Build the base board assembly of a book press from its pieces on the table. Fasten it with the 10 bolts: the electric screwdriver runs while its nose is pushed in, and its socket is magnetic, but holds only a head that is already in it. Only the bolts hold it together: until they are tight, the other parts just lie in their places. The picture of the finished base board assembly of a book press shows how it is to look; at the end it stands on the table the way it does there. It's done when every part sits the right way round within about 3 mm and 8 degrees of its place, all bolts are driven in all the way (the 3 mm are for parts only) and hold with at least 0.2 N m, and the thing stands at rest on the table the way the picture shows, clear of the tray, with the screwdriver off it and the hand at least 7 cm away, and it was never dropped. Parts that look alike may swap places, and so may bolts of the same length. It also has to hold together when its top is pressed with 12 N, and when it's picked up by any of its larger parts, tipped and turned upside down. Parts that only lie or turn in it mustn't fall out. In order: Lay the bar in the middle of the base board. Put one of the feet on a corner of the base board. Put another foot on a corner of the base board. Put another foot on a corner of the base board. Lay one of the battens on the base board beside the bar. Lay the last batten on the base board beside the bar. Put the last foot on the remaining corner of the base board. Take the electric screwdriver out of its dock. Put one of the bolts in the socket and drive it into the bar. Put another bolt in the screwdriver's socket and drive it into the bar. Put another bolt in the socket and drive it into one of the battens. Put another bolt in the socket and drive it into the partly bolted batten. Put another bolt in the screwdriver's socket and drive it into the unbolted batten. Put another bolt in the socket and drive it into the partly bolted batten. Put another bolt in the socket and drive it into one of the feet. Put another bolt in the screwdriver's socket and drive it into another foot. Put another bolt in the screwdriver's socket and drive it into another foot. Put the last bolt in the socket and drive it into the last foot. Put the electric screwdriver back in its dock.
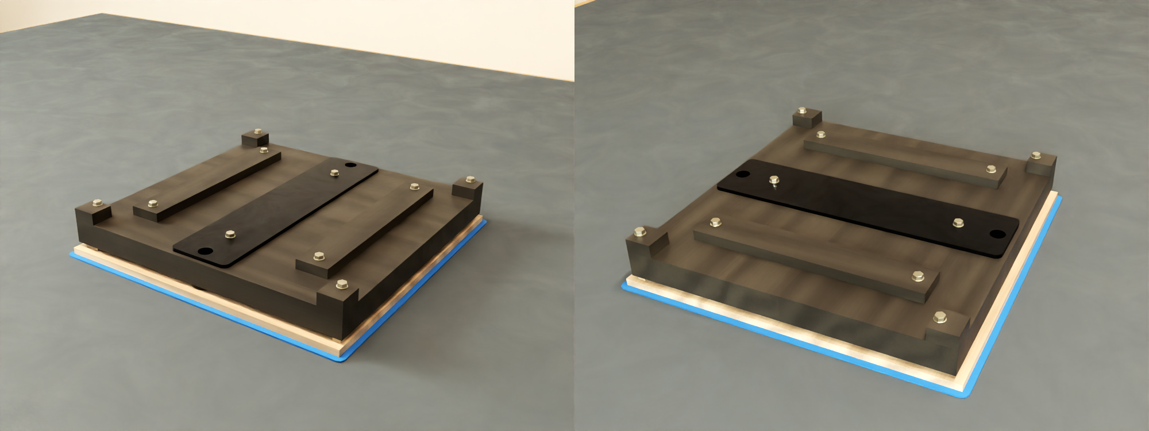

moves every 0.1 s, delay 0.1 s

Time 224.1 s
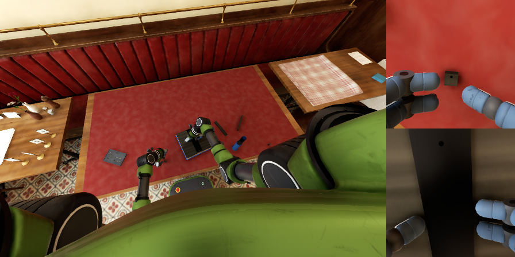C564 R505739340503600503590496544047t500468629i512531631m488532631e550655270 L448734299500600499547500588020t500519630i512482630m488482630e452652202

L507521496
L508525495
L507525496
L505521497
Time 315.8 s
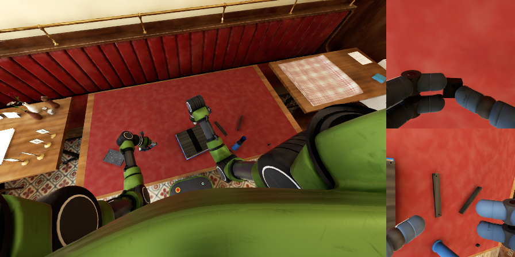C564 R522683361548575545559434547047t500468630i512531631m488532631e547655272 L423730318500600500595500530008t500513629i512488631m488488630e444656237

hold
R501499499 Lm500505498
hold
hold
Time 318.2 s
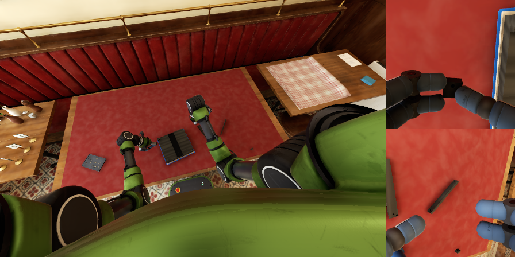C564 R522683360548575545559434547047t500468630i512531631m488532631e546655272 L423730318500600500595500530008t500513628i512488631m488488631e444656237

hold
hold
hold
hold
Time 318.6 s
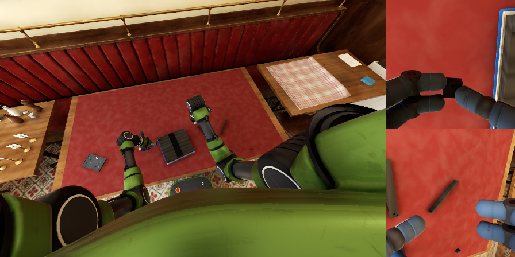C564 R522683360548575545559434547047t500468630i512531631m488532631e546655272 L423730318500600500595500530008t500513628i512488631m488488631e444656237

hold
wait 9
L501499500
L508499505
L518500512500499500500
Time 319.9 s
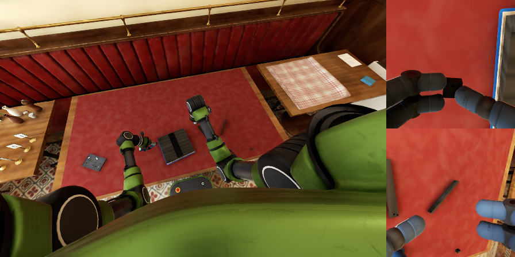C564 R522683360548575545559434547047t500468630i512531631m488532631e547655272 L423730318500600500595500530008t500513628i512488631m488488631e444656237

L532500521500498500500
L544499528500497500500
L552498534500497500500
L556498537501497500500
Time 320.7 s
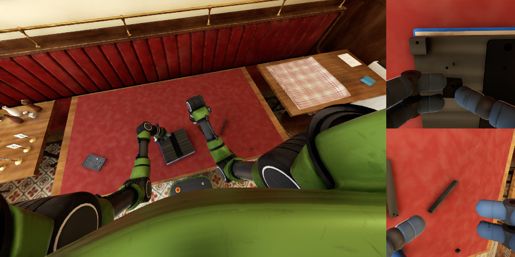C564 R522683360548575545559434547047t500468630i512531631m488532631e546655272 L449730337500600500594500535008t500513628i512488631m488488631e445655246

L557500538500496500500
L557500538
L557501538500496500500
L555502537501497499500
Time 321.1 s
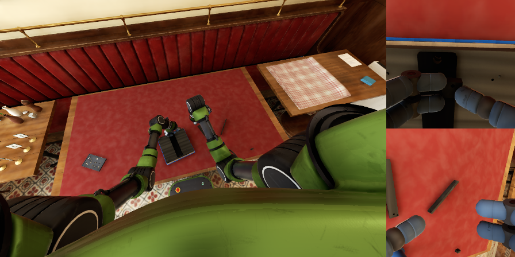C564 R522683360548575545559434547047t500468630i512531631m488532631e546655271 L466730349500600499592501539008t500513628i512488631m488488631e448652258

L546506530501497499500
L534510522
L520510512
L510506505501499500500
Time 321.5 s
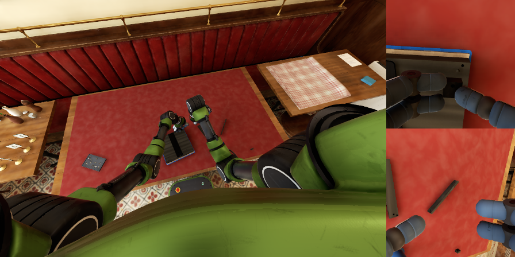C564 R522683360548575545559434547047t500468630i512531631m488532631e546655271 L480733359500600499591500541008t500513628i512488631m488488631e454645273

hold
hold
hold
hold
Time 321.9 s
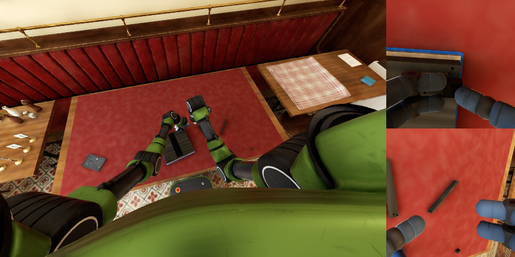C564 R522683360548575545559434547047t500468630i512531631m488532631e546655271 L481734360500600500591500542008t500513628i512488631m488488631e455645273

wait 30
L499501500t500493496
L498503501500500499500
L497505503501499498500
L497506504
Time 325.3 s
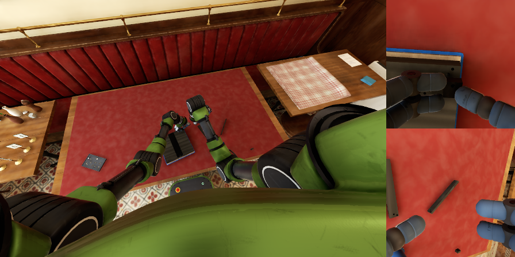C564 R522683360548575545559434547047t500468630i512531631m488532631e546655271 L481734360500600500591500542008t500513628i512488631m488488631e454644274

L497506504501499498500
L498505503
L499504501
L500503499
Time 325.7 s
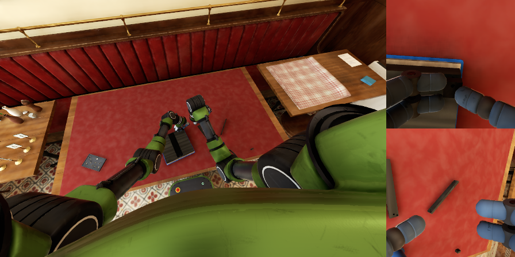C564 R522683360548575545559434547047t500468630i512531631m488532631e546655271 L480737362502600501590498543008t500513628i512488631m488488631e454643277

L500502498
L500502499
L500501499
hold
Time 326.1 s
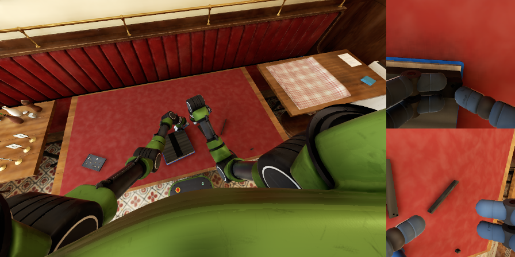C564 R522683360548575545559434547047t500468630i512531631m488532631e546655271 L480737362502600501590498543008t500513628i512488631m488488631e454643277

hold
hold
hold
hold
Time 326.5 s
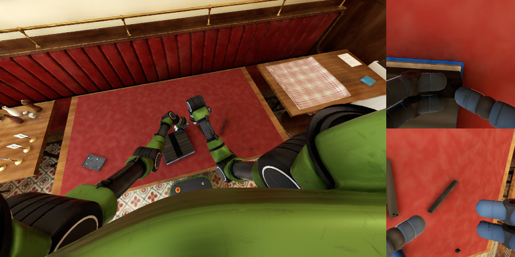C564 R522683360548575545559434547047t500468630i512531631m488532631e546655271 L480738362502600501590498543008t500513628i512488631m488488631e454642278

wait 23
L500499499t500496498i500504498m500504498
L500498499t500499500i500501500m500501500
Lt500501500i500499500m500499500
Lt500503500i500497500m500497500
Lt500504500i500495500m500495500
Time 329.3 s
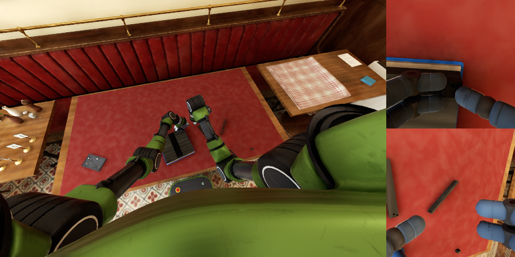C564 R522683360548575545559434547047t500468630i512531631m488532631e546655271 L480737362502600501590498543008t500513628i512487631m488487631e454643277

Lt500505500i500494500m500494500
Lt500504501
Lt500503501
Lt500502501
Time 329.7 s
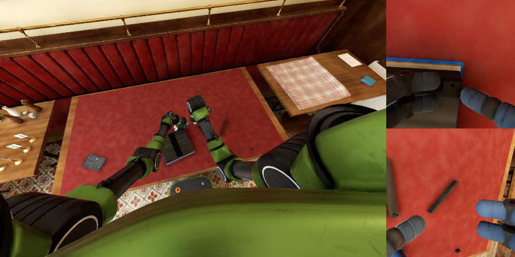C564 R522683360548575545559434547047t500468630i512531631m488532631e546655271 L480737362502600501590498543020t500519629i512481631m488481631e454643277

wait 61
Ri500499500m500498500
R500502499498500502500t500504500i500496500m500495500
R500507500496501505500i500495500m500495500
R501523501492502510500t500506500i500494500m500495500
R501541502488503515500t500502499i500498499m500499500
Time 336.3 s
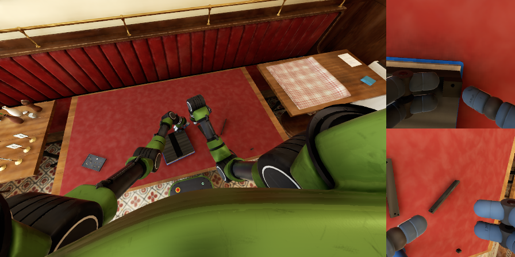C564 R522683360547577544560436548041t500470630i512529631m488528631e546655272 L480737362502600501590498543021t500520630i512481631m488481631e454643277

R501557502485503518500t500508496i500494498m500494498
R501565502484503520500t500513493i500490496m500490496
R502568502484504521500t500514493i500490496m500489496
R502569502484504522500t500497503i500502502m500502502
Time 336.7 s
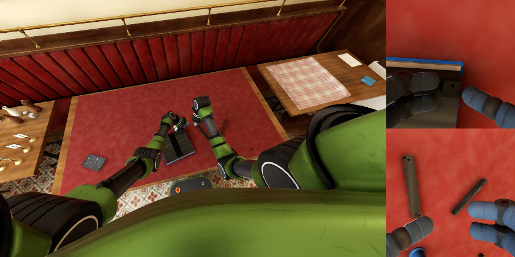C564 R522698361535589531571454553027t500478627i512522629m488522629e548654274 L480737362502600501590498543021t500520630i512481631m488481631e454643277

R503569502484504522500i500506503
R503568502484504522500m500506503
R502560501486503519500
R502549501488503516500t500498500i500501500
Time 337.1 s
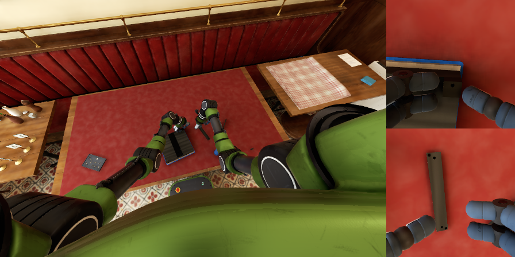C564 R522720362515598512580481556030t500477629i512523630m488523631e549653281 L480737362502600501590498543021t500520630i512481631m488481631e454643277

R501533500492502511500
hold
R500507498
hold
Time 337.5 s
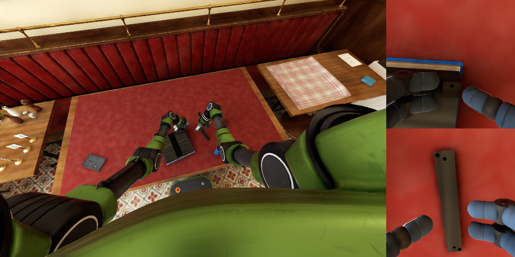C564 R522733362501600501583499555032t500475629i512524631m488523631e550650289 L480737362502600501590498543021t500520630i512481631m488481631e454643277

hold
hold
hold
hold
hold
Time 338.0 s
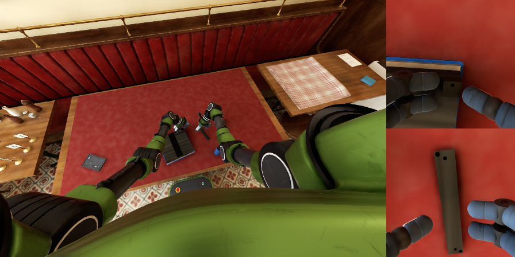C564 R522734362500600501583499555032t500475629i512524631m488523631e550650290 L480737362502600501590498543021t500520630i512481631m488481631e454643277

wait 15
R501501498
R504506492
R509513486500499500500
R513518480
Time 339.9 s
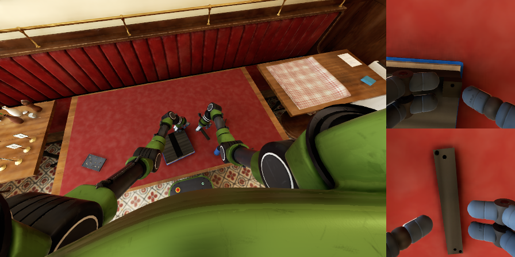C564 R523735361500600501583499555032t500475629i512524631m488523631e550650289 L480737362502600501590498543021t500520630i512481631m488481631e454643277

R514521478
R511520482
R507518488
R503514494
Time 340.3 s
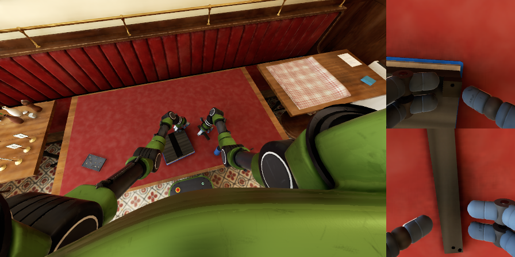C564 R527741355500600501583500556032t500475629i512524631m488523631e551651286 L480737362502600501590498543021t500520630i512481631m488481631e454643277

R501511497
R500507499
hold
hold
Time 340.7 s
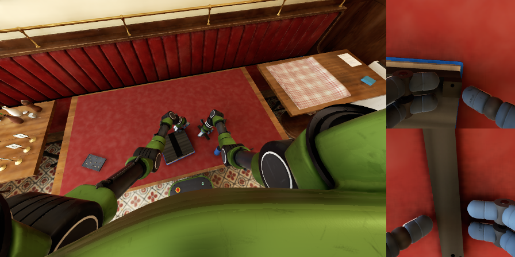C564 R528745354500600501583499556032t500475629i512524631m488523631e551651286 L480737362502600501590498543021t500520630i512481631m488481631e454643277

Rt500505500i500495500m500495500
hold
Ri500495500m500495500
Rt500505500i500495500m500495500
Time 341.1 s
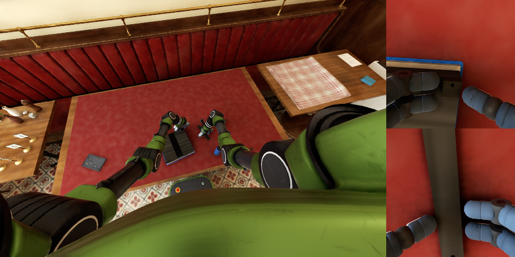C564 R528745354500600501583499556025t500479629i512520631m488520631e551651286 L480737362502600501590498543021t500520630i512481631m488481631e454643277

Rt500505500i500495500m500495500
Rt500505500i500495500m500495500
Rt500501500i500499500m500499500
Rt500503498i500498498m500497498
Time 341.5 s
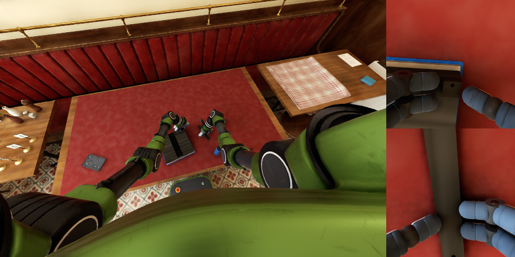C564 R528745354500600501583499556017t500483630i512516631m488516631e551651286 L480737362502600501590498543021t500520630i512481631m488481631e454643277

hold
Rt500504498i500497498m500496498
Ri500497499
hold
R500499499t500503499i500497499
Ri500496499m500496499
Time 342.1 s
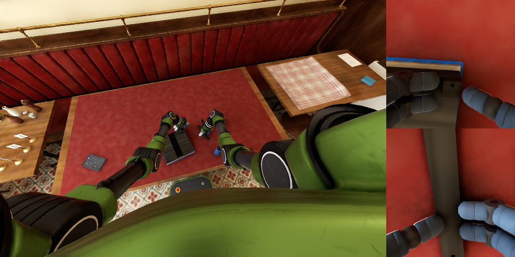C564 R528745354500600501583500556014t500485628i512516630m488515630e551651286 L480737362502600501590498543021t500520630i512481631m488481631e454643277

Rt500504499
R499496498t500505498m500495498
R499492498i500495498
R499485499t500506497m500494497
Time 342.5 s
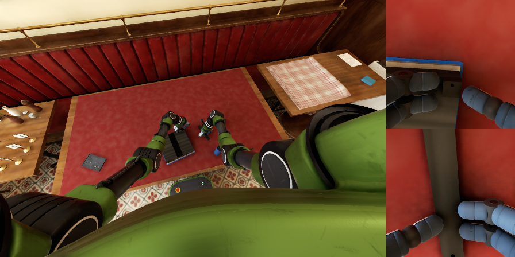C564 R528745354500600501583500556014t500484629i512515630m488515631e551651286 L480737362502600501590498543021t500520630i512481631m488481631e454643277

R500480499t500507496i500494497
R500483499m500493497
Rt500508496i500493497
Rt500509495m500493496
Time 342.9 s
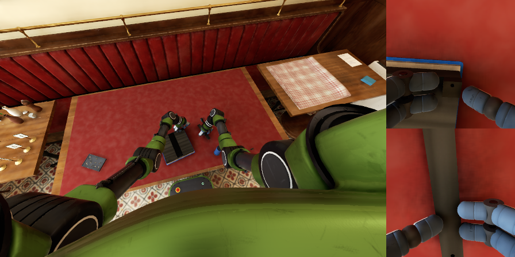C564 R528740354500600501583499556014t500484629i512515630m488515631e552652284 L480737362502600501590498543021t500520630i512481631m488481631e454643277

hold
hold
hold
hold
hold
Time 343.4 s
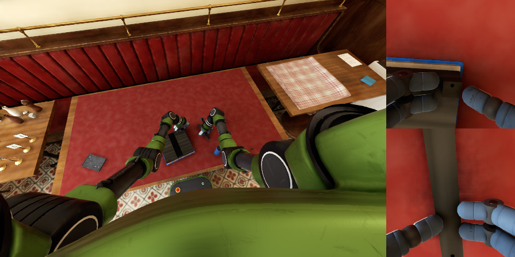C564 R528739354500600501583499556014t500484629i512515630m488515631e552652283 L480737362502600501590498543021t500520630i512481631m488481631e454643277

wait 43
R500496499 L499495499
R500488499 L499487499
R500478499 L499480499
R499468499 L500477498
R499465498 L500480498
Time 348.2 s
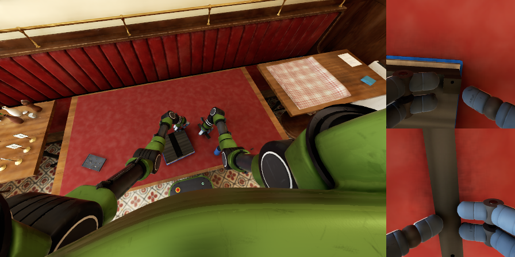C564 R528735354500600501583499556014t500484629i512515630m488515631e552653281 L480734362502600501590497543021t500520630i512481631m488481631e454644274

R499468499 L500487498
R500476499 L500493499
R500486500
R500493499
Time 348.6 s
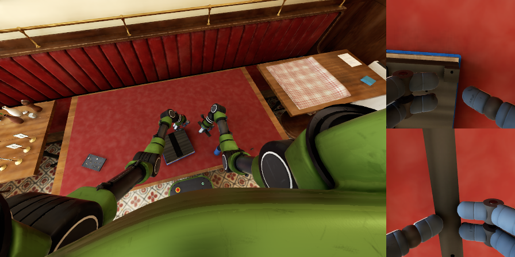C564 R527727355500600501583499556014t500484629i512515630m488515631e552653280 L480730362502600501590497543021t500520630i512481631m488481631e453645273

hold
hold
hold
hold
hold
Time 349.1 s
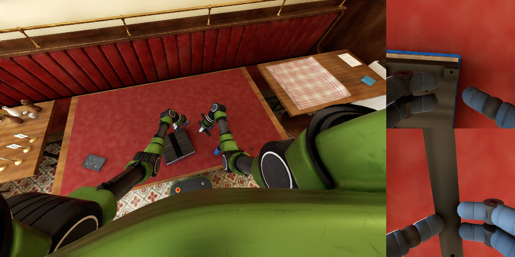C564 R528725354500600501583499556014t500484629i512515630m488515631e552653279 L480730362502600501590498543021t500520630i512481631m488481631e453645273

B500508500
B500522500
B500538500
B499550500
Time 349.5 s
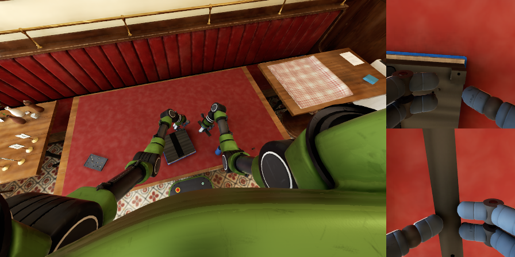C564 R525726354499600500583500556014t500484629i512515630m488515631e551653279 L478730361502600501590498543021t500520630i512481631m488481631e452645272

L494499497500500499500 B499558500
B499559500
B500553501
B500541501
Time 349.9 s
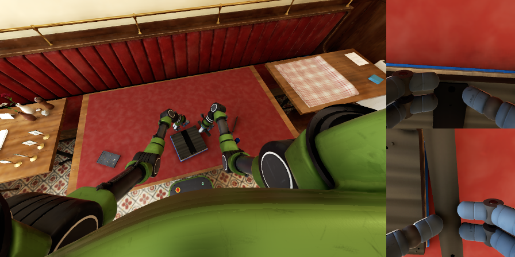C564 R528725355501600501583499556014t500484629i512515630m488515631e557653280 L481730362503600501590497543021t500520630i512481631m488481631e458645274

B500526500
hold
hold
hold
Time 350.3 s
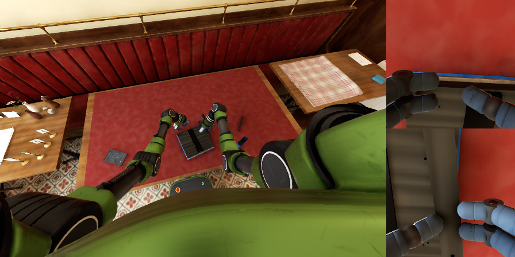C564 R529725355501600501583499556014t500484629i512515630m488515631e554653280 L482730362503600501590497543021t500520630i512481631m488481631e456645273

hold
hold
hold
hold
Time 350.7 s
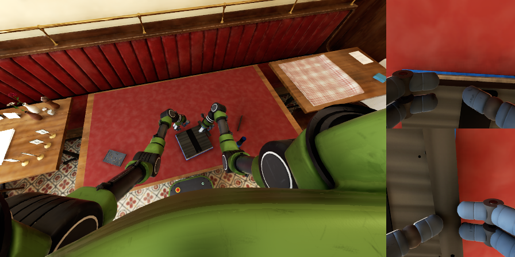C564 R527725354500600501583499556014t500484629i512515630m488515631e552653279 L480730362502600501590498543021t500520630i512481631m488481631e453645273

hold
hold
hold
hold
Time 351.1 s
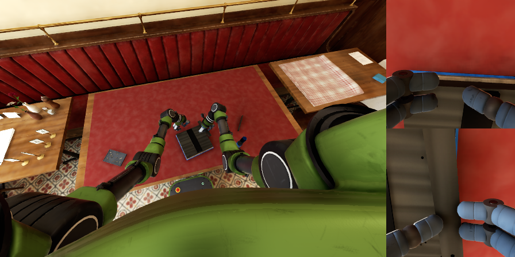C564 R528725354500600501583499556014t500484629i512515630m488515631e552653279 L480730362502600500590498543021t500520630i512481631m488481631e453645273

hold
hold
hold
hold
